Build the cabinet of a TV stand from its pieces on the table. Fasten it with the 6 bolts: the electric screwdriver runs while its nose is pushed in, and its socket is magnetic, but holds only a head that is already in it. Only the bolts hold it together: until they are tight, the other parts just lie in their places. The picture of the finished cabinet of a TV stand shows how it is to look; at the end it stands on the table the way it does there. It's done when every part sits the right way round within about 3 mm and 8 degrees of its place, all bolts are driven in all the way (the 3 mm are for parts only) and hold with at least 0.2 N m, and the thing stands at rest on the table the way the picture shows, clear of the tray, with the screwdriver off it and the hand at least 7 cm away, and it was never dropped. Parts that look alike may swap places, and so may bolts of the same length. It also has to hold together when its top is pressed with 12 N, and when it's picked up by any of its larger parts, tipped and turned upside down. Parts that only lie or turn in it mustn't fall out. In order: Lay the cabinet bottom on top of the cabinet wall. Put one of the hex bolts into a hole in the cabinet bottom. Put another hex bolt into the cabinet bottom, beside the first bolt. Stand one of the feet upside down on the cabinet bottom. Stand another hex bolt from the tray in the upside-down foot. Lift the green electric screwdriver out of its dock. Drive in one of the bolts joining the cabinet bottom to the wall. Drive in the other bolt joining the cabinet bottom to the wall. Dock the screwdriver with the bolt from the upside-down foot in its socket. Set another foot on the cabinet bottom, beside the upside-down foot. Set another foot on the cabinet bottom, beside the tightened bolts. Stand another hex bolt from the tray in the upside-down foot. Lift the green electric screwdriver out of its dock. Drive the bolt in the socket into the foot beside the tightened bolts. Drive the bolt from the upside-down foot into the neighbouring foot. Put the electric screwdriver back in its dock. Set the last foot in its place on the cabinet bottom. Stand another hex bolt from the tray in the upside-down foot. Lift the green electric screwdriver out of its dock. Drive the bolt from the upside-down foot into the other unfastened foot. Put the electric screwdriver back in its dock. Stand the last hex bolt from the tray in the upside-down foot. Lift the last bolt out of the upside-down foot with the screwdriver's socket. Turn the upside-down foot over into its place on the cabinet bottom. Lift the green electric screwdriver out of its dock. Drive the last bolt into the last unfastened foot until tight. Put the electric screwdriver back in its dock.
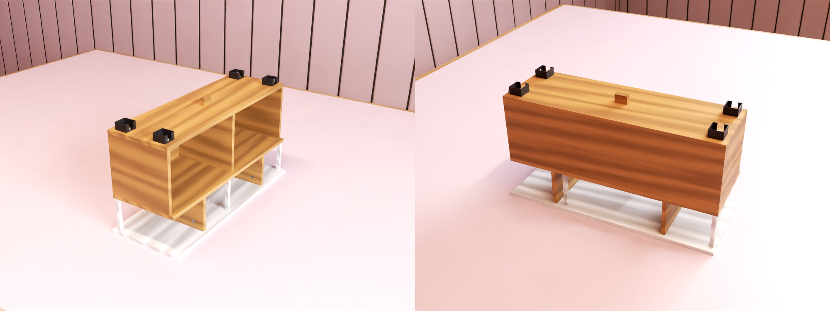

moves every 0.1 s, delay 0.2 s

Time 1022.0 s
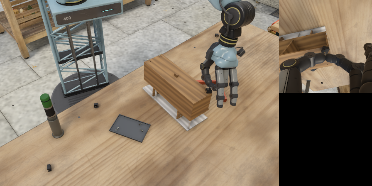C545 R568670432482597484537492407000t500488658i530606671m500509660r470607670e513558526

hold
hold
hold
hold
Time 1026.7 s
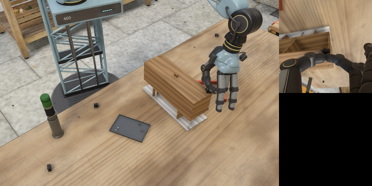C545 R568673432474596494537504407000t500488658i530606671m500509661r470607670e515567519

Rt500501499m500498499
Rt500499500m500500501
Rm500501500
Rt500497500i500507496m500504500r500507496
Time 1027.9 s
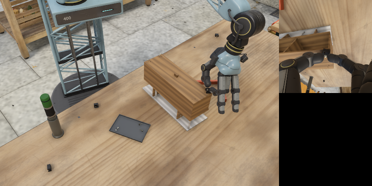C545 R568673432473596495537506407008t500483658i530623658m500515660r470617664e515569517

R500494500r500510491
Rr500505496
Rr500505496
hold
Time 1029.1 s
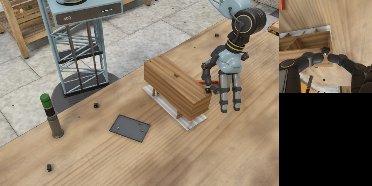C545 R568671431473596495537506407008t500483658i530624657m500515660r470625657e515568518

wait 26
R500499500t500497500m500502500
R500497501t500494500m500506500
R499494501t500494500
R497492499
R496491498
R495493498
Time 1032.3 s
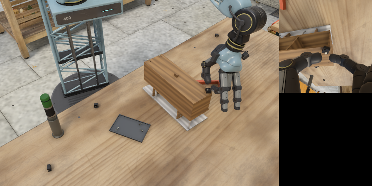C545 R568670432473596495537506407018t500479658i530624657m500520661r470625657e514567518

R495495499
R495497499
R496498499
hold
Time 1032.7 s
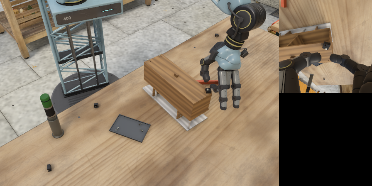C545 R566667431473596495537506407020t500478658i530624657m500521661r470625657e513565518

hold
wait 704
R498496501500498500500
R497492503500495500500
R496490504500487499500
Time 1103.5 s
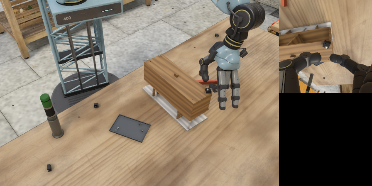C545 R566667431473596495537506407020t500478658i530624657m500521661r470625657e513564518

R496492504499480499500
R496493503499475499500
R496493504499473499500e490475515
R496493503499472499500
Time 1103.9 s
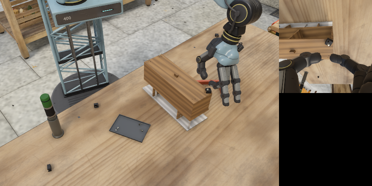C545 R564663432475596489556505417020t500477658i530624657m500521661r470625657e509556522

R496494504499472499500
R496494504498472499500
R495494504498472499500
R495493504499472499500
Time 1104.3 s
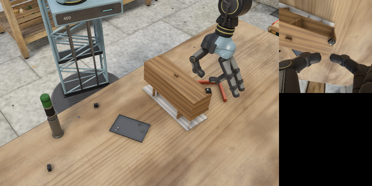C545 R563661433483596480584503446020t500477658i530624657m500521661r470625657e504545527

R495493503499472499500
R495493502499472499500
R495494504499472499500
R495494503499473499500
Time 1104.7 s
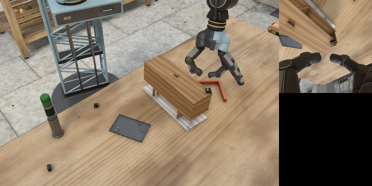C545 R561659434494596473599502484020t500477658i530624657m500521661r470625657e494536527

R496494503499473498500
R496494502499472498500
R495494502499472499500
R495494502499472499500
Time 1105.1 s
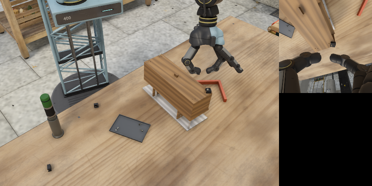C545 R560656436505596471598501519020t500477658i530624657m500521661r470625657e487530525

R495494503500472499500
R495495502500474499500
R495495501500475499500e475494483
R496495502500479499500
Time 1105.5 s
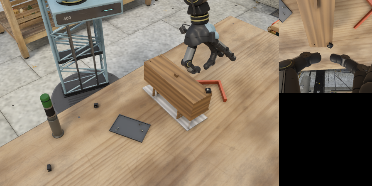C545 R559654437517595474583500556020t500477658i530624657m500521661r470625657e475525519

R496494502500482499500
R495494503500488499500
R495493503500493499500
R497495503
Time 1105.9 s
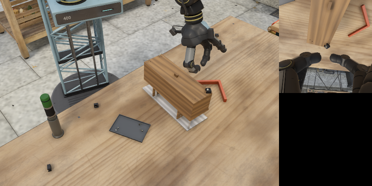C545 R557652438525595480561500579020t500477658i530624657m500521661r470625657e466523514

hold
hold
hold
hold
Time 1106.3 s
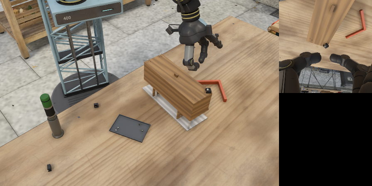C545 R556650439527595482556500583020t500477658i530624657m500521661r470625657e462522513

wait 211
R502503499500499500500
R507509497501498501500
R511514494501493503500
R513515493502487506500
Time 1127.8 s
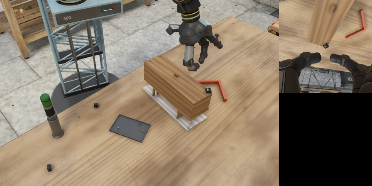C545 R556651439527595482556500583020t500477658i530624657m500521661r470625657e463523512

R512516494503482509500
R513517493504479510500
R514519493504477511500
R513519492504477511500
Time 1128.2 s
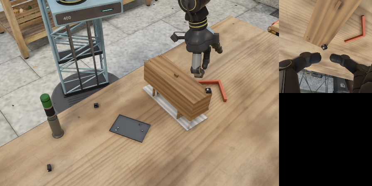C545 R561657436520597490538501592020t500477658i530624657m500521661r470625657e469533502

R513519493503478511500
R512518493503480510500
R510518494503483508500
R507518495502488506500
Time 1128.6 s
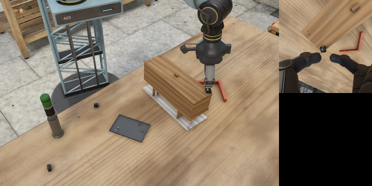C545 R567665433506600500506500600020t500477658i530624657m500521661r470625657e478548492

R505517498501493504500
R504514500
R501509500
hold
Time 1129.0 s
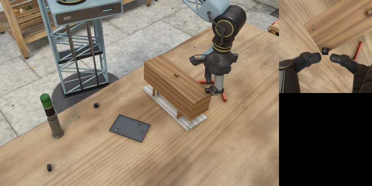C545 R569672432498600504491496599020t500477658i530624657m500521661r470625657e484557489

hold
hold
hold
hold
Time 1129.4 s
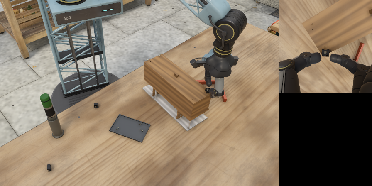C545 R569674432498600503491496600020t500477658i530624657m500521661r470625657e484557489

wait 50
R500501500499500499500
R500502501
R500503501
R500504501
R500505501
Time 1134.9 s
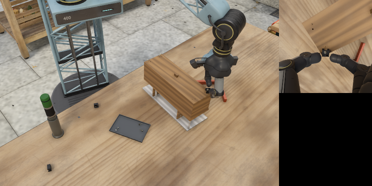C545 R569674432499600502491497600020t500477658i530624657m500521661r470625657e483556489

R500504501
R500503500
R500503500
hold
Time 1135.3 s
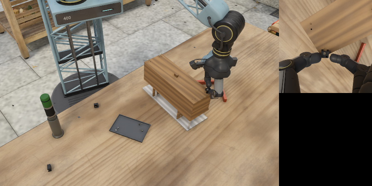C545 R570676432499600502491497600020t500477658i530624657m500521661r470625657e484557489

hold
Rt500503500m500498500
Rt500502499m500498499
Rt500503499i500497503m500497499r500496503
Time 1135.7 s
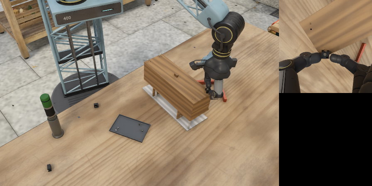C545 R570677432499600502491497600020t500477658i530624657m500521661r470625657e484557489

Ri500495504r500494505
Ri500494505r500493505
R499498500i500494505r500495504
R499497500r500496503
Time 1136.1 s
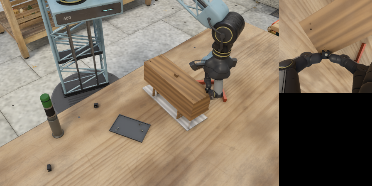C545 R570677432499600502491497600016t500479658i530621660m500519660r470621660e484557489

R499496500
R500497500i500498501
R500498500r500499501
hold
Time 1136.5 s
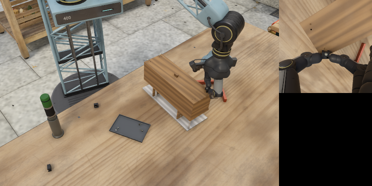C545 R569676432499600502491497600016t500480658i530617663m500519660r470616663e484557489

R500499500
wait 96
R500501500
hold
R501502499
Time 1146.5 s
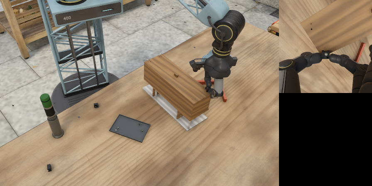C545 R569675432499600502491497600016t500480658i530615664m500519660r470616664e484557489

R501502499
hold
R500502500
hold
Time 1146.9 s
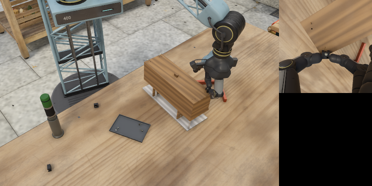C545 R570676432499600503491497600016t500480658i530615664m500519660r470616664e484558489

hold
hold
hold
Rt500502499
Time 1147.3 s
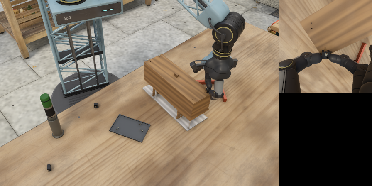C545 R570677432499600502491497600016t500480658i530615664m500519660r470616664e484558489

hold
hold
hold
hold
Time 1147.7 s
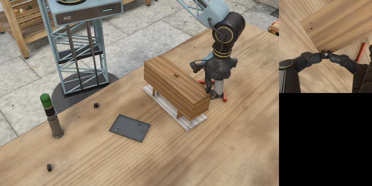C545 R570677432499600502491497600016t500480657i530615664m500519660r470616664e484558489

Rt500501500
hold
hold
hold
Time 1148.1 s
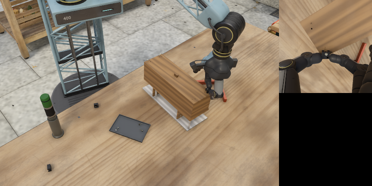C545 R570677432499600502491497600016t500480657i530615664m500519660r470616664e484558489

hold
hold
hold
hold
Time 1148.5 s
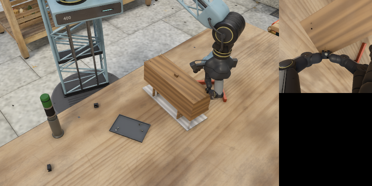C545 R570677432499600502491497600016t500480658i530615664m500519660r470616664e484558489

hold
hold
hold
hold
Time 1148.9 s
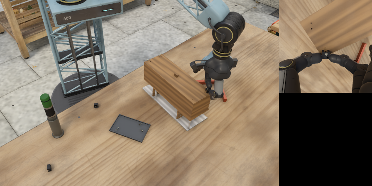C545 R570677432499600502491497600016t500480658i530615664m500519660r470616664e484558489

hold
hold
hold
hold
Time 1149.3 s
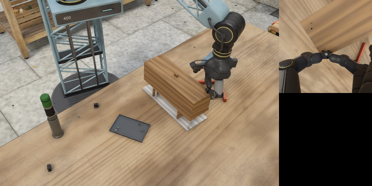C545 R570677432499600502491497600016t500480658i530615664m500519660r470616664e484558489

hold
hold
hold
hold
hold
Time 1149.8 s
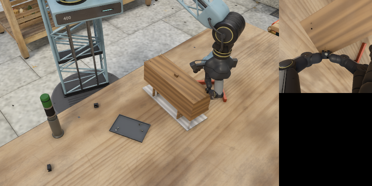C545 R570677432499600502491497600016t500480658i530615664m500519660r470616664e484558489

hold
hold
hold
hold
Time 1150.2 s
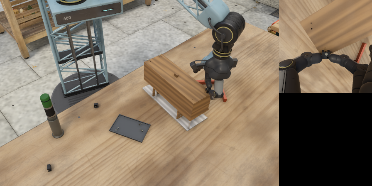C545 R570677432499600502491497600016t500480658i530615664m500519660r470616664e484558489

hold
hold
hold
hold
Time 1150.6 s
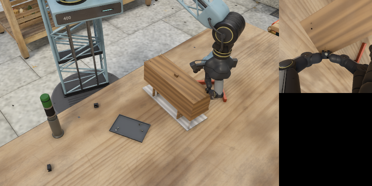C545 R570677432499600502491497600016t500480658i530615664m500519660r470616664e484558489

hold
hold
hold
hold
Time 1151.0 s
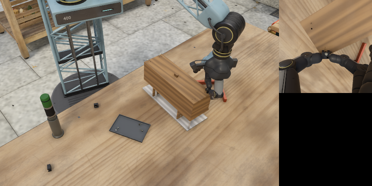C545 R570677432499600502491497600016t500480658i530615664m500519660r470616664e484558489

hold
Rm500499500
Rt500501500m500499500
Rt500499500m500501500
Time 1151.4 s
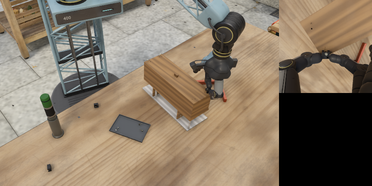C545 R570677432499600502491497600016t500480658i530615664m500519660r470616664e484558489

hold
Rt500498500m500502500
Rt500496500i500503498m500503500r500503498
Rt500495500i500506496m500504500r500506496
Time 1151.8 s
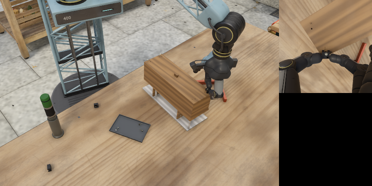C545 R570677432499600502491497600017t500479658i530615664m500520660r470616664e484558489

Ri500507495m500503500r500507495
Ri500506496r500505496
Ri500503497r500503497
R500499500i500502498
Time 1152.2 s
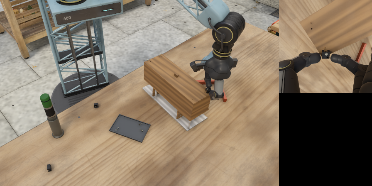C545 R570677432499600502491497600025t500475658i530623659m500523660r470623659e484558489

R499498500r500502498
R499496500i500505496r500504496
R500495500
R500494500i500503497
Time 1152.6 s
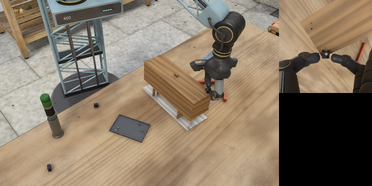C545 R570676432499600502491497600026t500474658i530622660m500524660r470621660e484557489

Rr500503497
hold
hold
hold
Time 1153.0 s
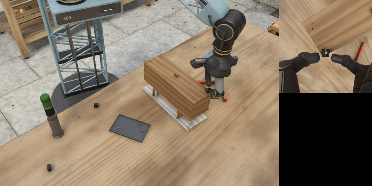C545 R570675432499600502491497600026t500474658i530625657m500524660r470621660e484557489

R500500500r500503497
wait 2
Rr500503497
hold
Rr500503497
Rr500503497
Rr500503497
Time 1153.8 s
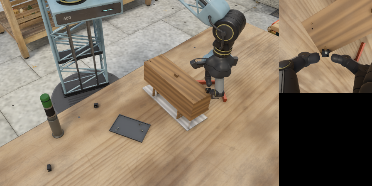C545 R570675432499600502491497600026t500474658i530625657m500524660r470618663e484557489

Rr500503497
hold
Rr500505496
Rr500506495
hold
Rr500505496
Rr500505496
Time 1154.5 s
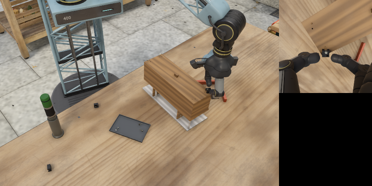C545 R570675432499600502491497600026t500474658i530625657m500524660r470619662e484557489

Rr500505496
Rr500503497
hold
hold
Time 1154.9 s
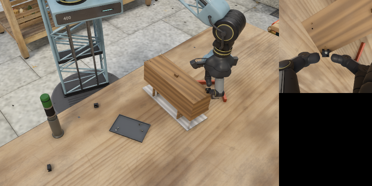C545 R570675432499600502491497600026t500474658i530625657m500524660r470623659e484557489

hold
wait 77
R500495500
R500485500
R501478500
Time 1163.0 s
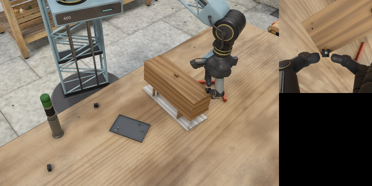C545 R570674432499600503491497600026t500474658i530625657m500524660r470624657e484557489

R500479500e498491506
R500486500
R500492499
hold
